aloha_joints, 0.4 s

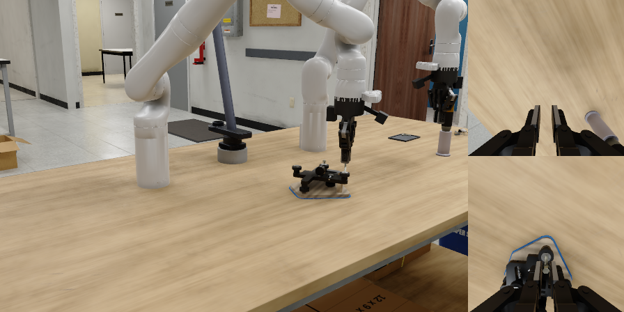R joints 20 47 -40 84 32 61 144, 455 22 878, 0 0 -100, 50 -87 0, 10. L joints -27 25 -13 103 7 53 131, 459 455 931, 0 0 -100, -87 50 0, 15. Camera 1216 -934 1189, -76 59 -26, 61 79 0
[-0.467, 0.430, -0.223, 1.804, 0.114, 0.922, 2.289, 0.18, 0.342, 0.819, -0.693, 1.465, 0.560, 1.061, 2.511, 0.12]

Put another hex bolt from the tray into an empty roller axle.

[-0.467, 0.430, -0.223, 1.804, 0.114, 0.922, 2.289, 0.18, 0.344, 0.828, -0.687, 1.475, 0.567, 1.043, 2.503, 0.00]
